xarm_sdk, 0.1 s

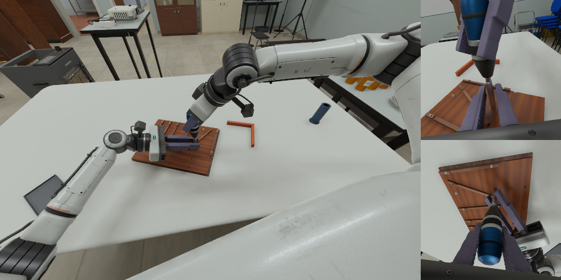R 492 -81 159, 42 36 -84, -65 76 0, 37. L 483 -89 65, -6 -94 -34, -100 7 0, 20. Base. Head -20 50. Camera 142 -26 491, 60 -22 -77, -34 -94 0
right.set_servo_cartesian([492.1, -80.6, 159.0, 179.9, 33.4, -139.3])
right.set_gripper_position(249)
left.set_servo_cartesian([482.9, -89.5, 64.7, -179.7, -70.1, -94.2])
left.set_gripper_position(131)
base.move(0.0, 0.0, 0.0)
head.move(-19.9, 50.1)

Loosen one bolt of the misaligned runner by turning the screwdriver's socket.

right.set_servo_cartesian([492.4, -80.4, 158.9, 179.7, 33.6, -139.4])
right.set_gripper_position(182)
left.set_servo_cartesian([482.9, -89.8, 64.8, -179.4, -69.6, -101.9])
base.move(0.0, 0.1, 0.0)
